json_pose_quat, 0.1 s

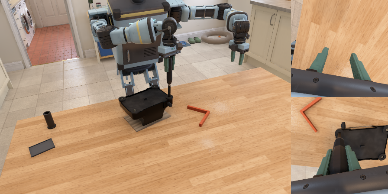R 532 13 1053, 5 -4 -100, 38 -92 6, 29. L 418 499 952, 0 1 -100, 98 18 0, 51. Base. Camera 1506 -374 1550, -82 21 -53, 29 95 -7
{"right": {"position": [0.532, 0.013, 1.053], "rotation": [0.027, 0.980, 0.197, 0.019], "gripper": 0.029}, "left": {"position": [0.418, 0.499, 0.952], "rotation": [0.003, -0.641, -0.767, -0.002], "gripper": 0.051}, "base": [0.000, 0.000, 0.000]}

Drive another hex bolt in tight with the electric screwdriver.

{"right": {"position": [0.535, 0.010, 1.049], "rotation": [0.006, 0.980, 0.197, 0.005], "gripper": 0.000}, "left": {"position": [0.418, 0.500, 0.952], "rotation": [0.000, -0.641, -0.767, -0.004]}}
